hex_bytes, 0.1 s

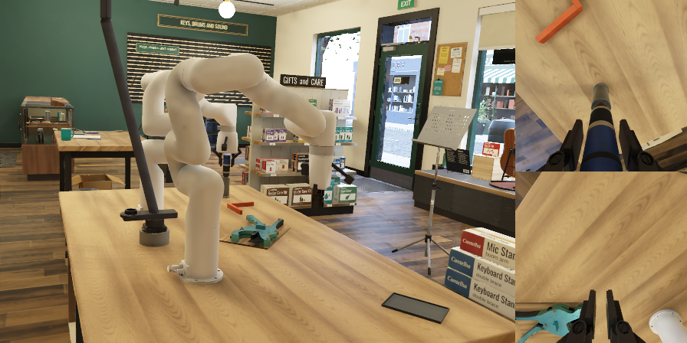R 205 332 1434, 1 100 0, -34 0 -94, 14. L -132 355 2298, 0 100 0, -100 0 10, 47. Camera 1293, 1 17 99, 100 -6 0

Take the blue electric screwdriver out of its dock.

800800800800800800D928048028097FB80E80A6F1
